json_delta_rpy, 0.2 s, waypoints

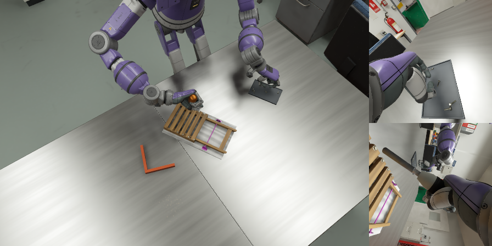R 478 -259 157, 89 27 -36, -23 96 15, 0, tips 36 65 102, 20 37 70, 6 35 69, -9 32 63. L 490 129 29, 7 2 -100, -68 -73 -7, 4, tips 17 -33 106, 18 -61 108, 6 -44 74, -10 -40 66. Base. Camera 899 -590 1100, -39 22 -89, 55 84 -3

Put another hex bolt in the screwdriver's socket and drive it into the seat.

{"right": {"position": {"x": -0.4, "y": 0.1, "z": 0.7}, "rotation": {"roll": -0.1, "pitch": -0.3, "yaw": 0.0}, "thumb": {"thumb_x": -2.2, "thumb_y": 6.8, "thumb_z": -3.9}, "index": {"index_x": 1.0, "index_y": 9.0, "index_z": -15.0}, "middle": {"middle_x": 0.5, "middle_y": 9.1, "middle_z": -13.8}, "ring": {"ring_x": -1.8, "ring_y": 11.9, "ring_z": -10.1}}, "left": {"position": {"x": -0.5, "y": 0.3, "z": -11.7}, "rotation": {"roll": 0.1, "pitch": 0.0, "yaw": -0.2}, "thumb": {"thumb_x": 0.0, "thumb_y": 0.2, "thumb_z": 0.0}, "index": {"index_x": 0.0, "index_y": 0.0, "index_z": -0.1}, "middle": {"middle_x": -0.1, "middle_y": 0.0, "middle_z": 0.1}, "ring": {"ring_x": 0.0, "ring_y": 0.0, "ring_z": 0.1}}, "base": {"forward": 0.2, "left": -0.2, "turn_left": 0.0}}
